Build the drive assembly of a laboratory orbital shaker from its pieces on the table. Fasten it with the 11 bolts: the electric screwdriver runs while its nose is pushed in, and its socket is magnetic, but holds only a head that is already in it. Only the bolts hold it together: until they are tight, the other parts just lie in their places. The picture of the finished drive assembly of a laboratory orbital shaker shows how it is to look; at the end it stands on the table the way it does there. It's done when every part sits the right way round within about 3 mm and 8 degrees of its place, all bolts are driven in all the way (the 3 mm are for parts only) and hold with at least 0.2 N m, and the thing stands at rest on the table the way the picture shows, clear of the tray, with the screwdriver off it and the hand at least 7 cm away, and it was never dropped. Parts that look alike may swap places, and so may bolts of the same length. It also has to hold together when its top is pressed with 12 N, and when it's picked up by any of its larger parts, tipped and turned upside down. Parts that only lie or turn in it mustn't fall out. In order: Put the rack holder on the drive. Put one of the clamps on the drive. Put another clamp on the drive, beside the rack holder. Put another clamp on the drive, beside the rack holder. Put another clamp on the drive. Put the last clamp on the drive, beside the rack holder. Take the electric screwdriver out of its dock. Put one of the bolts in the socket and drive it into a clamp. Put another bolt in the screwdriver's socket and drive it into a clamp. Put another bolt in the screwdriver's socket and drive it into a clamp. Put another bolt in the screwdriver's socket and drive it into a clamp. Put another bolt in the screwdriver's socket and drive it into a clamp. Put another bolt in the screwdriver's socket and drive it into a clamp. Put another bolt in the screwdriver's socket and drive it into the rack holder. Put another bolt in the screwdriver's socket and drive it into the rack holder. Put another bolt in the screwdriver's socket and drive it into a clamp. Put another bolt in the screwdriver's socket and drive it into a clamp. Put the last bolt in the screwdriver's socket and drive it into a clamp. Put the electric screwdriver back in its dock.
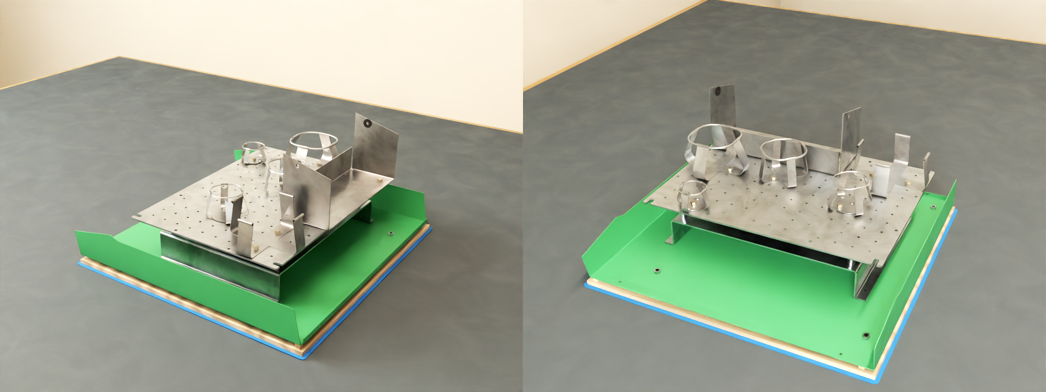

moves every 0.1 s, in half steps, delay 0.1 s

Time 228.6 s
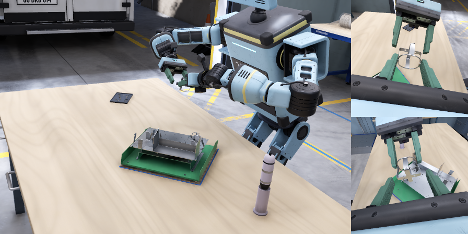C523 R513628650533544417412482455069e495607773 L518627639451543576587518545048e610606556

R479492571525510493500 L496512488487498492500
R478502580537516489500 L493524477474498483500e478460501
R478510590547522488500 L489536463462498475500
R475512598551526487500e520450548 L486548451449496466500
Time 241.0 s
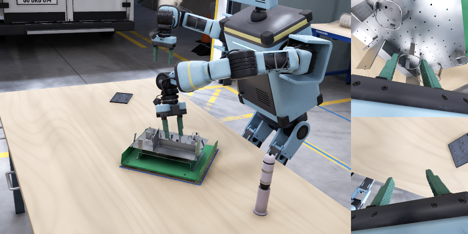C523 R493631729499600500410500544069e511587803 L509670602517593466589500545049e564590589

hold
hold
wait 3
L500494500
L498486502
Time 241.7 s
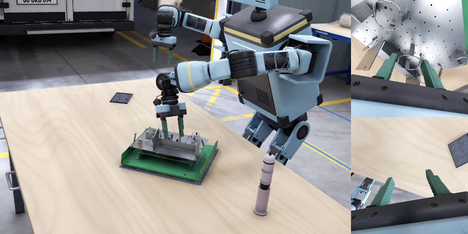C523 R492631728499600500410500544069e511587803 L509670602517593466589500545055e564590588

L495478507
L491472511500500500503
L493462511
L499456508500498502496
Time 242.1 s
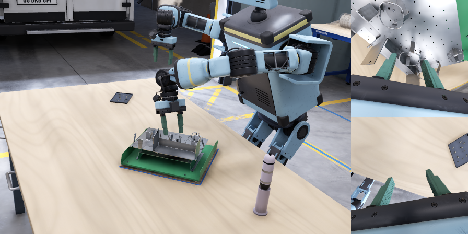C523 R492631728499600500410500544069e511587803 L508665604517593466589500545058e563587589

L509452495501492504500
L521454479501486506500
L530460466501482508500
L537468457503478508500e544472454
